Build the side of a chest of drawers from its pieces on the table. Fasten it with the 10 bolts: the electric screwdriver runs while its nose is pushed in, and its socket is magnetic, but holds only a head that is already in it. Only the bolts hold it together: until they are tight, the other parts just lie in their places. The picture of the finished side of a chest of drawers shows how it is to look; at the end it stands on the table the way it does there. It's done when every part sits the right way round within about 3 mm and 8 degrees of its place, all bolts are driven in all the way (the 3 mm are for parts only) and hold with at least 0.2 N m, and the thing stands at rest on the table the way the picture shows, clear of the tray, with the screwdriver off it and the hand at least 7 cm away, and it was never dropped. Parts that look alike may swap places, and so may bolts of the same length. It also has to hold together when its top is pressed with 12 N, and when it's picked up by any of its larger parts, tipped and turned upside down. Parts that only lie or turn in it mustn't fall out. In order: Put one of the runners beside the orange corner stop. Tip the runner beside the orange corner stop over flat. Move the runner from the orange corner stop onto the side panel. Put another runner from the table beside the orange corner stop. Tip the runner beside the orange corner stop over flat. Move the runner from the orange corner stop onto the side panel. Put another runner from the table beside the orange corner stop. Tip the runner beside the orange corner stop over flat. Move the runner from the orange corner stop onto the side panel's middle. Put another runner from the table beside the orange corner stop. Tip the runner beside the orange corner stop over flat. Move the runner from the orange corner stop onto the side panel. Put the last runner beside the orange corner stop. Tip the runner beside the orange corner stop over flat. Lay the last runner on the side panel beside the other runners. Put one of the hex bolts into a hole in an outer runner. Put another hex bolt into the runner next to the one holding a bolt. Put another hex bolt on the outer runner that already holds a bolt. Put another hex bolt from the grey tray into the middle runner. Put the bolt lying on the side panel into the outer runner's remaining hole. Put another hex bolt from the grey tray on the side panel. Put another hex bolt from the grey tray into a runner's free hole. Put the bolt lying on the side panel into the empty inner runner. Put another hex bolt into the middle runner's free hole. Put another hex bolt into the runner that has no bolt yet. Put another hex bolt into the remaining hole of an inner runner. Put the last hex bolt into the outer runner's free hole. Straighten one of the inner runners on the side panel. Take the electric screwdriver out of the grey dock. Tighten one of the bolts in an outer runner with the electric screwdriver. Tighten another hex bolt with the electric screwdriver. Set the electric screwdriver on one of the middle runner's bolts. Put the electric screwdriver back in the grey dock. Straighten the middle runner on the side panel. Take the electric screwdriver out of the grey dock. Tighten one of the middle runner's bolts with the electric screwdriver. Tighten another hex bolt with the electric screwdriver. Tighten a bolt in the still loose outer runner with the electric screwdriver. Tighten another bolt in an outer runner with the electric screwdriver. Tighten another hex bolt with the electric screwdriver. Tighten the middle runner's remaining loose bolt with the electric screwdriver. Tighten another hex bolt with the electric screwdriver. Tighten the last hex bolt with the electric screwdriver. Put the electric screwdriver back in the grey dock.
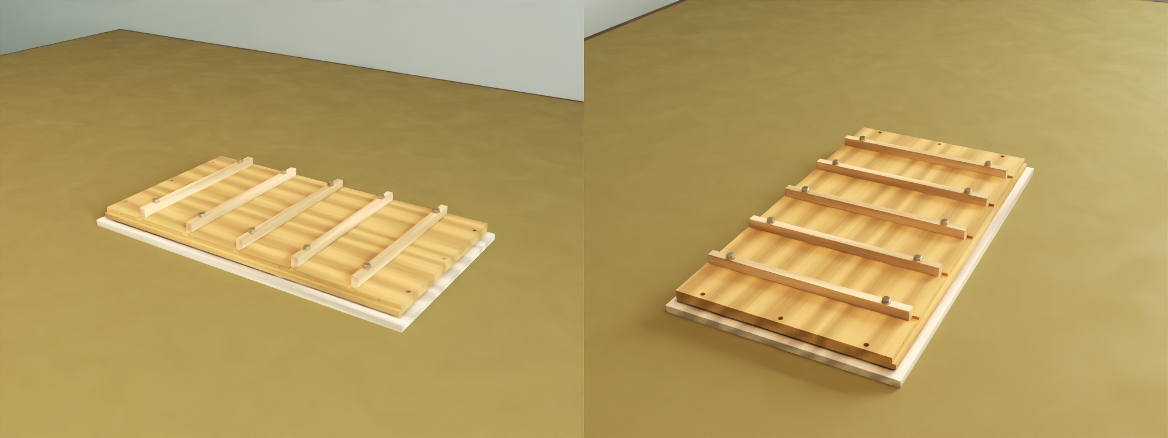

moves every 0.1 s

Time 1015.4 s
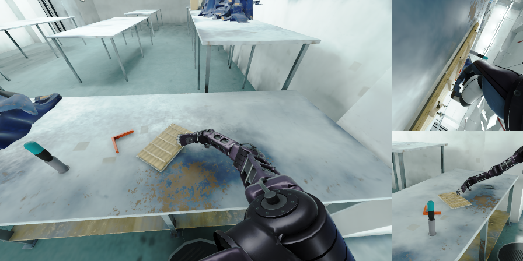C545 R476652384447541574420505440000t515532590i516543592m505537560r492534553l482533548e546603314 E466544

hold
hold
Rr500500501
hold
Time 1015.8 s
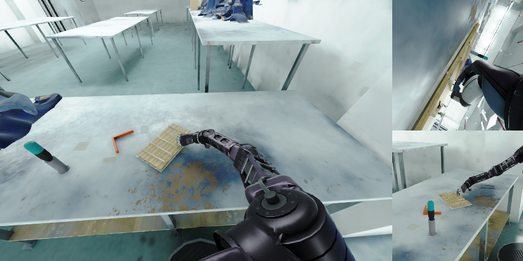C545 R477652384447541574420505440000t515532590i516542591m505537560r492534553l482533548e546604314 E466544

hold
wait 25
R500499499
R500498499
R501496499r500500499
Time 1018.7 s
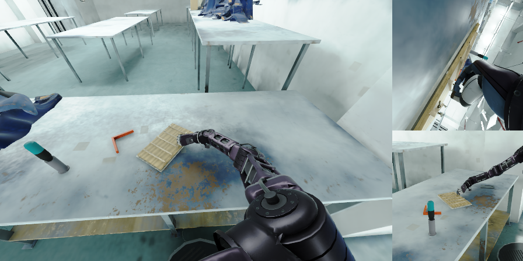C545 R477652384447541574420505440000t515532590i516542591m505537560r492534554l482533548e546604314 E466544

R501491499
R501486499
R501483498498501500500
R502483497495503500500m500500499
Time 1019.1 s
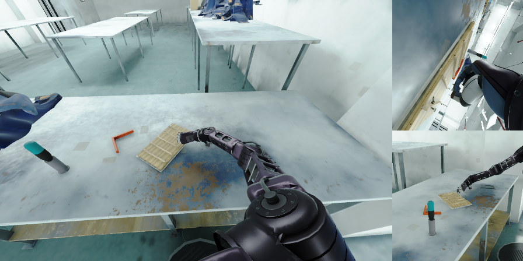C545 R477647384447542574420504440000t515532590i516542591m505537560r492534553l482533548e550601315 E466544

R503487496491505500500
R505493496487507499500
R505497496485509498500
R506498496484510498500
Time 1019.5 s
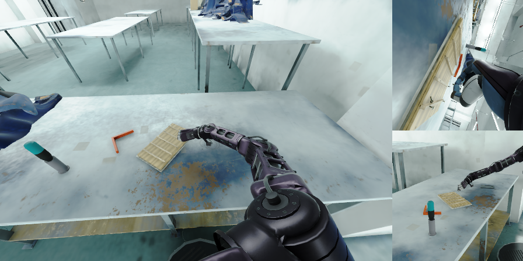C545 R479644383455555570414496449000t515532590i516542591m505537560r492534553l482533548e556596317 E466544

R506498495484510498500
R506499496484510498500
R506499497484510498500
R506499497484509498500
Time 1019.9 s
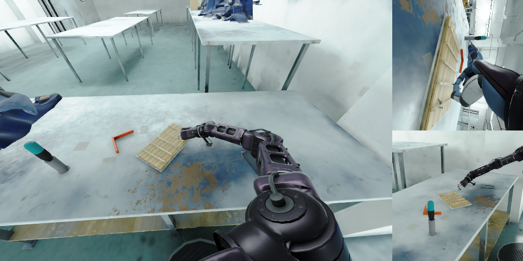C545 R482645382466570563408489462000t515532590i516542591m505537560r492534553l482533548e558589320 E466544

R505498496484509498500
R506498497484510498500
R506498497484510498500
R506498496484510498500
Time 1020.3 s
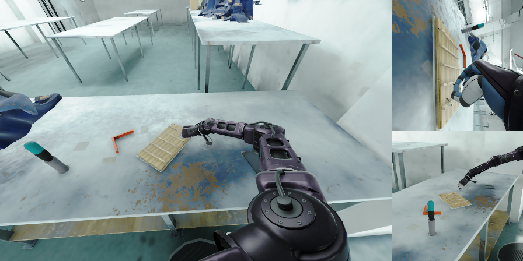C545 R485645381476584549404485478000t515532590i516542591m505537560r492534553l482533548e559583322 E466544

R506499496484510498500
R506499496484510498500
R505499496484510498500
R505499497484510498500
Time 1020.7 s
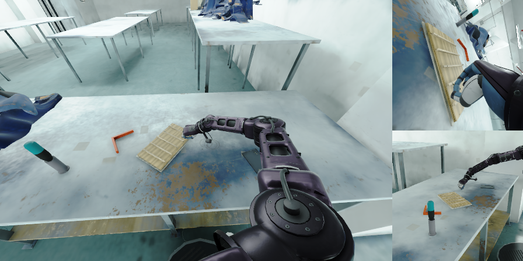C545 R488645379484594531401484496000t515532590i516542591m505537560r492534553l482533548e558578324 E466544

R505500497484510498500
R506500497484510498500
R507500497484510498500
R508500497484510498500
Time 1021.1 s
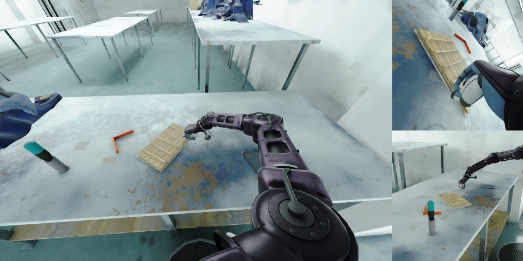C545 R491646377490599507402489516000t515532590i516542591m505537560r492534553l482533548e556576326 E466544

R507500497484510498500
R506501497484510498500
R505503497486509498500
R505505498488508499500
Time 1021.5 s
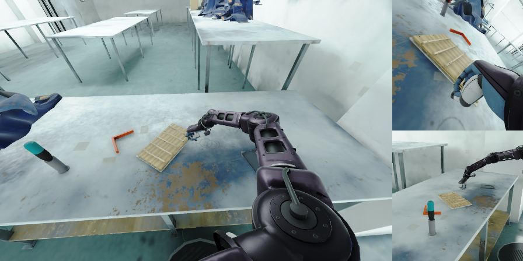C545 R494646376492599486405497532000t515532590i516542591m505537560r492534553l482533548e553576327 E466544

R503510498492505499500
R501516498
R500519499499501500500
R499519500
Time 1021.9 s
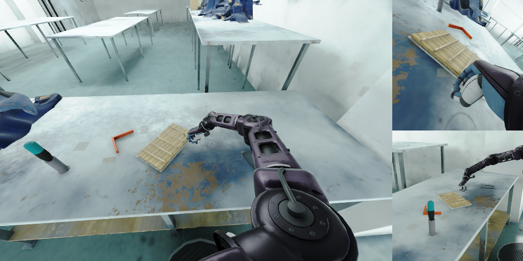C545 R495652375492597479407500536000t515532590i516542591m505537560r492534553l482533548e549580326 E466544

R499519499
R500518498
R500513498
R500508498
